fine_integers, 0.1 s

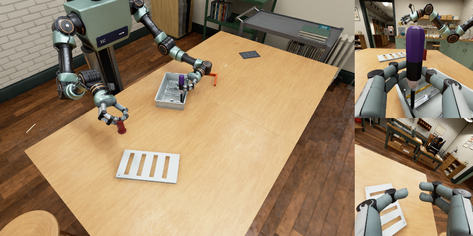R 701 -400 305, 92 -14 -36, 6 -87 49, 20, tips 0 -19 129, 12 18 131, -12 18 131. L 593 96 133, -2 -100 -5, -100 2 -2, 24, tips 0 21 145, 12 -20 146, -12 -20 146. Base. Camera 1217 -653 877, -46 52 -72, 75 66 -1
70073,-40015,30497,22660,4573,14910,1952,0,-1907,12902,1151,1757,13078,-1152,1751,13080,59346,9604,13345,12221,-12675,11827,2407,0,2110,14538,1152,-2031,14620,-1151,-1983,14617,0,0,0

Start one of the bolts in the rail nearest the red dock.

70093,-39998,30496,22669,4567,14916,1947,0,-1842,12901,1151,1725,13073,-1152,1721,13075,59327,9574,13414,12231,-12670,11803,926,0,-189,13573,1152,-219,14011,-1151,-233,13950,5,15,1
